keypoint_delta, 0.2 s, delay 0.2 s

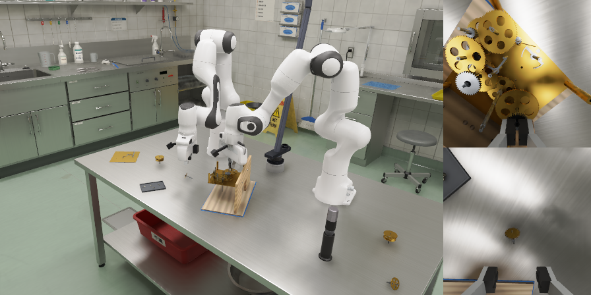R -146 758 1639, 1 100 0, 22 0 98, 44. L 66 716 1509, -4 100 -7, -48 4 88, 3. Camera 858, 1 39 92, 100 -3 0

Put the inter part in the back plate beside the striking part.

R500500500 L494499490511499511507501519
